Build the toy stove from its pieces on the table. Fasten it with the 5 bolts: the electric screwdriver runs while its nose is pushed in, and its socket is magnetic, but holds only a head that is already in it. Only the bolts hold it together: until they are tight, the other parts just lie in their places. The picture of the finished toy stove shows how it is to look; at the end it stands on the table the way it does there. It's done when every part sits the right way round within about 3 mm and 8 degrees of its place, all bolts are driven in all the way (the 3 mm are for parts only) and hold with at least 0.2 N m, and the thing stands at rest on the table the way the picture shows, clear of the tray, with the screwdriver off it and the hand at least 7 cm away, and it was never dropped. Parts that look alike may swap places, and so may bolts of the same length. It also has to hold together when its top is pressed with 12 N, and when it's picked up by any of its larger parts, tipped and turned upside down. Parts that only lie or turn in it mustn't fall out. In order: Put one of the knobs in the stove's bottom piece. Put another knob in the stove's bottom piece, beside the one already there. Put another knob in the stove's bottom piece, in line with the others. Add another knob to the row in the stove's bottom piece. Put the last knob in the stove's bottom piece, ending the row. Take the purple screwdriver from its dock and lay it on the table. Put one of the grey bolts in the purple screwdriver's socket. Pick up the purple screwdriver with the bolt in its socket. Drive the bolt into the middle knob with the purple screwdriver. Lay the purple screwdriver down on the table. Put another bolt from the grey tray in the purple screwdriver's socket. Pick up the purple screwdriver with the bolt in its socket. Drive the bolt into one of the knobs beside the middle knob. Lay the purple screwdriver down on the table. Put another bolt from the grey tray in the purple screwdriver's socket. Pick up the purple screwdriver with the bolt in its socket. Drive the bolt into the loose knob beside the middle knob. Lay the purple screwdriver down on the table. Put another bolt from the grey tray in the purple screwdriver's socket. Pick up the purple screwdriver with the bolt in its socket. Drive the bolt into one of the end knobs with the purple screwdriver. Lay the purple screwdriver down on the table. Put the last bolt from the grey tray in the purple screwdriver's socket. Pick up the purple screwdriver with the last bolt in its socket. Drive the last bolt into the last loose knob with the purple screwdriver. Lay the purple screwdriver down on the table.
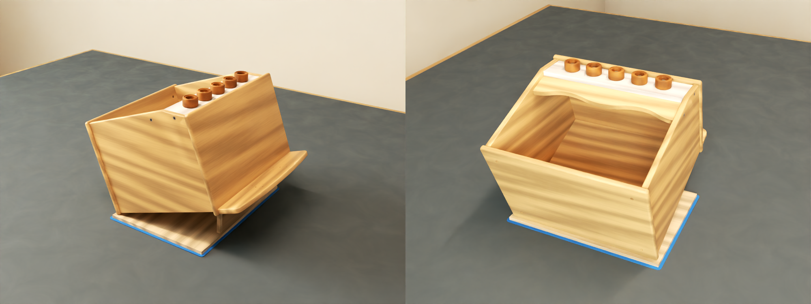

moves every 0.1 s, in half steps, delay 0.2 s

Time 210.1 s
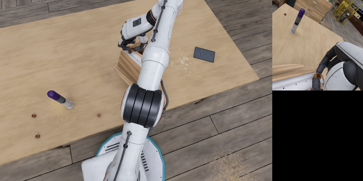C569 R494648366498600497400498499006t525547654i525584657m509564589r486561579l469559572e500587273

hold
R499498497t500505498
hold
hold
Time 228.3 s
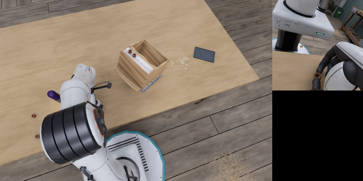C569 R443702289521598496481500402006t525546654i525585657m509562597r486558587l470557578e464573255

R498510499494500465500
R498510499494500475500t500501500i500499500
R501504498499500487500t500501500i500499500
Rt500499500i500501500
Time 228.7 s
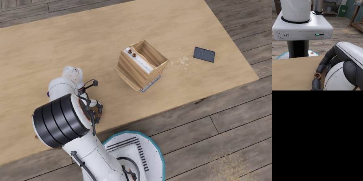C569 R442704289549587492481501402006t525546654i525585657m509562597r486558587l470557578e453581262

Rt500498500i500502500
Rt500497500i500503500
Rt500497500i499503500
Rt500496500i499504500
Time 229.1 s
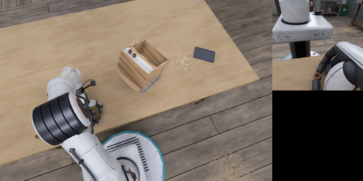C569 R442704289552585492481502402008t524544655i525586657m509562597r486558587l470557578e451583263

hold
Rt500499500i499503500
Rt500501500i500502500
hold
hold
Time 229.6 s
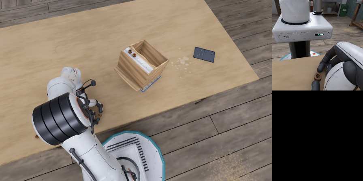C569 R442704289551585492481502402014t524541654i524591656m509562597r486558587l470557578e451583263

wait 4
Ri500499500
hold
hold
R503498499501500506500
R503496499504500517500
R503494499506500528500
R506494499505500536500i500501500m500500502r500500502l500499502
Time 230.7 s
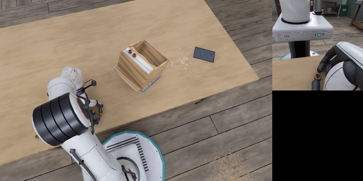C569 R442704289550586492481502402013t524542654i525590656m509562597r486558587l470557578e452582263

R506496499506500539500m500500505r500500503l500499503
R504498500507502542500m500500506l501498504
R503500499506502539500m500500505r500500503l500500502
R504502500505500534500r500500503l500500503
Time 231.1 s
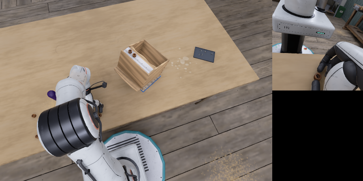C569 R443704289524597496481501402013t524542654i525591656m509561601r486558589l469556581e460576258

R504502500502500523500t500505500i500495500m500500502r500499504
R503502499500500512500
Rl501500501
Rt500502500i501495500
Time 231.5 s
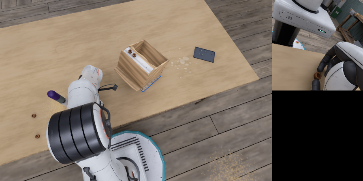C569 R443704289502600499480499402010t524544654i525589656m509561605r486557593l469556584e467572255

hold
Rt500498500i500500501
Rt500500499i500499499m500501499r500501498l500500499
Rt500503499i500497499m500500496r500500496l501500496
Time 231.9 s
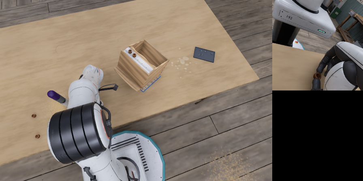C569 R443704289501600498481499402006t525546654i526586656m509561605r486557594l470556585e467572255

Ri500497499m500500495r500500496
Rt501505499i501496499m500500495r500500496l501501496
Ri501496499m500500495r500500496l501501496
Rm500500496r500501496
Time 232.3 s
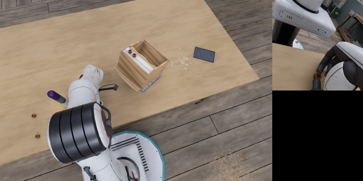C569 R443704289501600498481499402006t524546654i525585656m509562601r486557591l470556582e467572255

Rm500500496r500501496l500501497
Rm500500496r500501496l500501497
Ri500495499m500500496r500501496l500501497
Rm500501496r500501496l500501497
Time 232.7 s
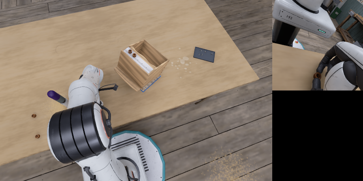C569 R443704289501600498481499402005t525547654i526585656m509562595r486558585l470557577e467572255

Rm500501497l500501497
Rm500502498r499502498l500501498
Rm500501498
Rm500501499r499502499
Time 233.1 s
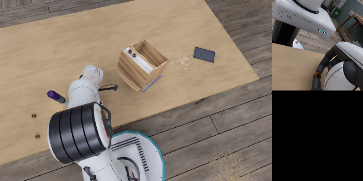C569 R443704289501600498481499402005t525547654i525584656m509563591r486558581l469559573e467572255

hold
hold
Rr500501499
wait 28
R501498498
R501488498
R503476502
R510458511500504500500
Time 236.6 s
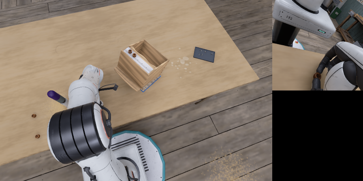C569 R443704289502600498481499402006t525547654i525585657m509564589r486561579l469559572e467572255

R521444523500510500500
R535432538500518500500
R544426554500528500500
R549428561500534500500
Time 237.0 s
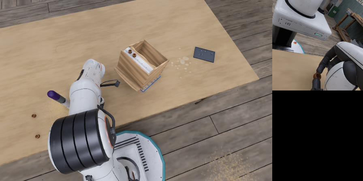C569 R446694293501600499476499403006t525547654i525585657m509564589r486561579l469559572e470569251

R552432564498536499500
R554434565498536499500
R554434567498538499500
R556436568501540498500
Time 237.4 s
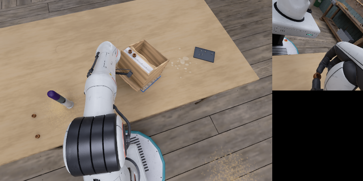C569 R457678306500600498452498412006t525547654i525585657m509564589r486561579l469559572e477568250

R559440568501540498500
R559442568499540497500
R561442572499542497500
R561444572501544498500
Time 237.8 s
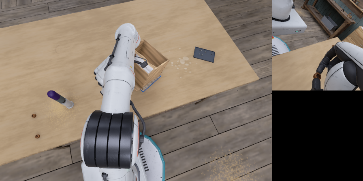C569 R469665321500600498429498430006t525547654i525585657m509564589r486561579l469559572e483569252

R560446571500544500500
R558450572501542498500i501495497
R561454579501544498500
R561458579503544499500
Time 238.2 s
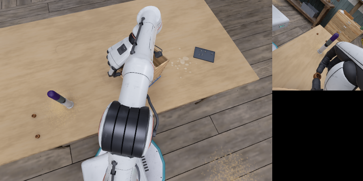C569 R482652336499600497410498456006t525547654i525585657m509564589r486561579l469559572e490572257

R561466576503542499500i501496498
R558478572501540498500
R550500562501534498500
R536524544504522498500
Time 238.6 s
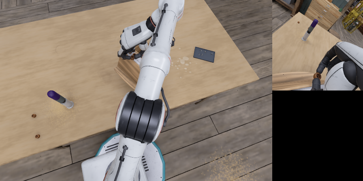C569 R493645351498600497401498483006t525547654i525584656m509564589r486561579l469559572e497578264

R521532523504512498500
R508520510
hold
hold
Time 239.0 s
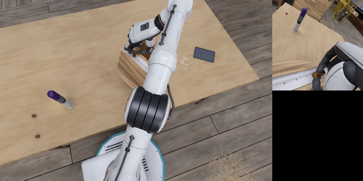C569 R501649361498600497400498501006t525547654i526584656m509564589r486561579l469559572e502584269

hold
R499498497
hold
hold
hold
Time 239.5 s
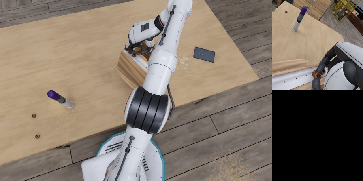C569 R501649362499600498400499501006t525547654i526584656m509564589r486561579l469559572e502584269

hold
R499502490
R497512475
R497520467
R498524477
R497522489
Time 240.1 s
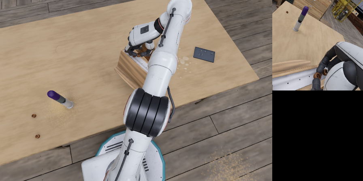C569 R501651358499600498400499501006t525547654i526584656m509564589r486561579l469559572e501582267

R499518494
R499510497
hold
hold
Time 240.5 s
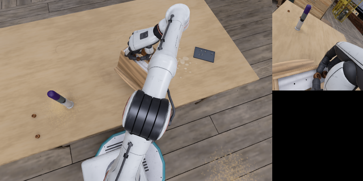C569 R501656357499600498400499501006t525547654i526584656m509564589r486561579l469559572e501580265

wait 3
Rt500502499i500498499
Rt500500501i500499500
Rt500499500i500501500
Rt500498500i500502500
Rt500497500i500503500
hold
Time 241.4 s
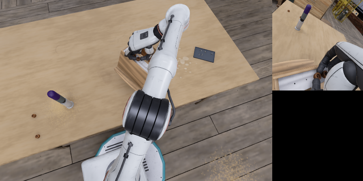C569 R501656357499600498400499501007t525546654i526585656m509564589r486561579l469559572e501580265

hold
hold
Rt500498501i499503501
hold
hold
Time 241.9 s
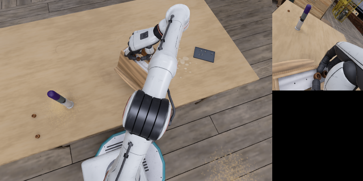C569 R501656357499600498400499501009t525544653i526586655m509564589r486561579l469559572e501580265

hold
hold
Ri500503502
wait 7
Rt501499500
R498496496t500497500i499505501
R498480496t500496500
R490456496t500499500
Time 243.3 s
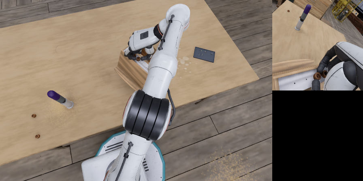C569 R501656357498600498400498501011t525543654i525587656m509564589r486561579l469559572e501580265

R472428496t500501500m500499502r500499501l500499501
R451418495i500499500m500499508r500498506l501498505
R430422491m500499508r500498505l500498504
R416430487t499501501m500500509r500498509l501498507
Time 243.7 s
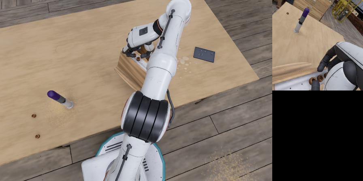C569 R499647356499600498400499501016t525541654i524592657m509564589r486561579l469559572e500578263

R408444485m500499508r500500506
R404458480m500499507r500500505l501500504
R402470476m500500503r500500503l500500502
R398480474m500500502r500500503l500500502
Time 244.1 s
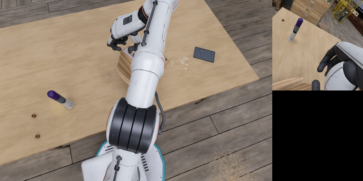C569 R484634355499600498400499501014t525542654i525591657m509563600r486558588l469556579e492573258

R397490475r500499502l500500502
R396498474501498503500r500499502l501500502
R397504473501494503500
R396510470501488503500l501499501
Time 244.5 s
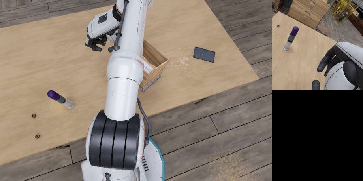C569 R459628349500600498400500501013t524542655i525591657m509561605r486558593l469556583e485568251

R398516467502482501500
R399520465501478503500
R401522466501476503500
R404526468501472503500
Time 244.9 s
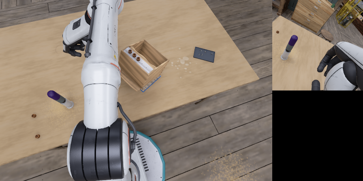C569 R436631343500600498400500493013t524542655i525591657m509561605r486557594l470555584e478567247

R401530466499468502500
R405534464499466502500
R407536463499466502500
R409538461501464503500
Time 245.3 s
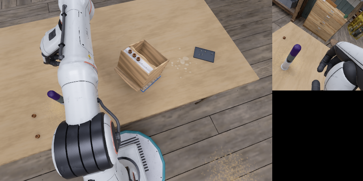C569 R417636336500600498403500475013t524542655i525591657m509561605r486557594l470555584e471569250

R411540461501462503500
R412542459499462502500
R414544460499460502500
R419544461499460502500
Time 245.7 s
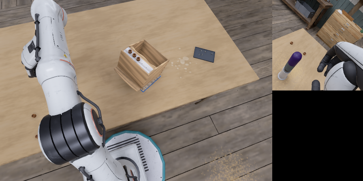C569 R397644328501600498413500450013t524542655i525591657m509561605r486557594l470555584e462574256

R418550458499460502500
R419554456499462502500
R423556454499462502500
R427558451499464502500
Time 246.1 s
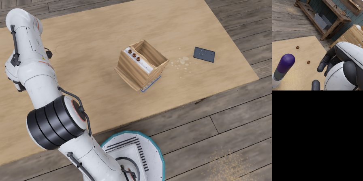C569 R375656319502600498436500423013t524542655i525591657m509561605r486557594l470555584e448583262

R430562449499466502500
R433564448499468502500
R439566447501470503500
R445568444501474503500
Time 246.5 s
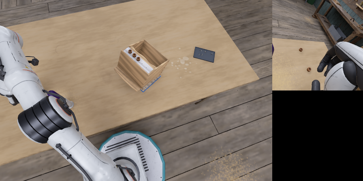C569 R358669308502600498460499408013t524542655i525591657m509561605r486557594l470555584e434595264

R453570440499482502500
R462568441500488500500
R475558449
R488540462501500503500
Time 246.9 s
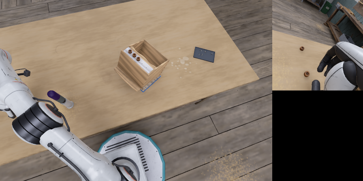C569 R345685296502600498478499402013t524542655i525591657m509561605r486557594l470555584e423606263

R498520480
hold
hold
hold
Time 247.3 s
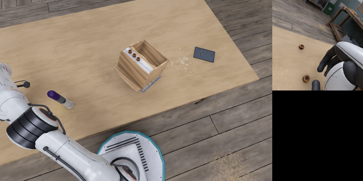C569 R342695288503600498481499402013t524542655i525591657m509561605r486557594l470555584e420606260

hold
hold
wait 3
R508506498
R522524499
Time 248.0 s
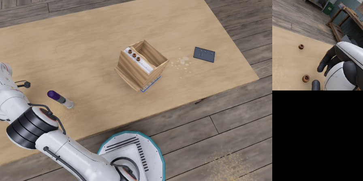C569 R342694288502600498480499402013t524542655i525591657m509561605r486557594l470555584e420606260

R528536501
R522536499
R510530499
R504520498
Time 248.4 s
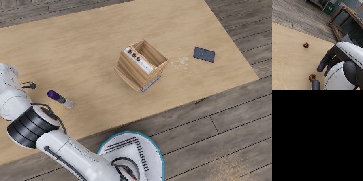C569 R345700288502600498480499402013t524542655i525591657m509561605r486557594l470555584e421605261

R503512499
hold
Rt500499500
Rt500501500i500498500
Rt500504500i500495500
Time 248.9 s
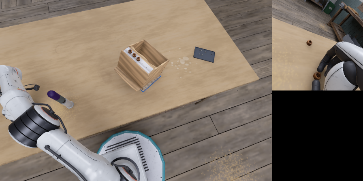C569 R346704288502600498480499402013t524542654i525591656m509561605r486557594l470555584e421606261

hold
Ri500495500
Rt500502500i500495500
Rt500502500
Rt500499500i500499500
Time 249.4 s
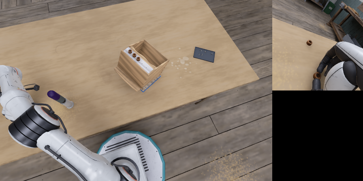C569 R346704288502600498480499402007t524546654i525586656m509561605r486557594l470555584e421606261

Rt500501499i500498499m500500497r500501497l500501497
Rt501503498i501497498m500499495r500500496l501500496
Rr500500496l501501496
Rt501505499i501495499m500500495r500500496l501501496
Rm500500495r500500496
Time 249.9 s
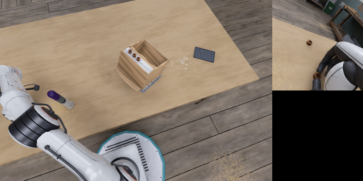C569 R346704288502600498480499402005t524546653i526585656m509561601r486557591l471556581e421606261

Rm500500496r500501496l500500497
Rm500500496r500501496l500500497
Rm500500496r500501496l500501497
Rm500500496r499501496l500501497
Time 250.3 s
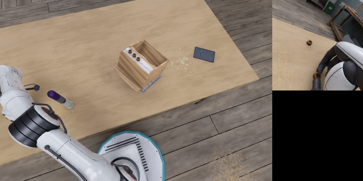C569 R346704288502600498480499402005t525547654i526584656m509561596r486558586l470557577e421606261

Rm500501497r499501497
Rm500502498r499501497l500501498
Rm500502498r500502498
Rm500502498l500501499
